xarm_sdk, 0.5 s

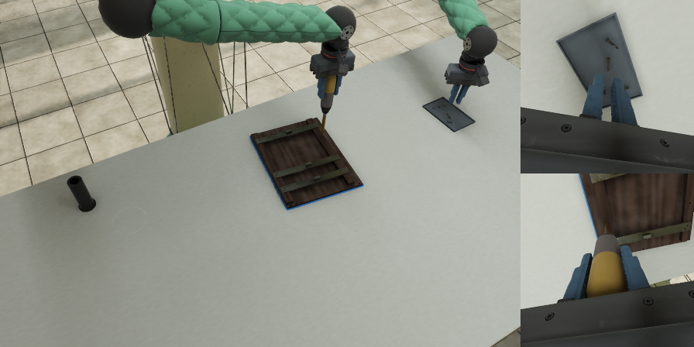R 673 158 201, 0 -1 -100, -13 -99 1, 35. L 780 600 75, 1 0 -100, -57 -82 0, 11. Base. Camera 1433 -460 966, -58 30 -76, 47 88 -1
right.set_servo_cartesian([673.4, 157.8, 201.0, 179.5, 0.0, -7.4])
right.set_gripper_position(269)
left.set_servo_cartesian([779.9, 599.5, 74.9, -180.0, -0.5, -35.0])
left.set_gripper_position(87)
base.move(0.0, 0.0, 0.0)

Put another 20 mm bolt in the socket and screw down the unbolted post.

right.set_servo_cartesian([672.6, 157.9, 190.8, 179.6, -0.1, -7.4])
right.set_gripper_position(190)
left.set_servo_cartesian([779.4, 599.5, 75.2, -180.0, -0.5, -35.0])
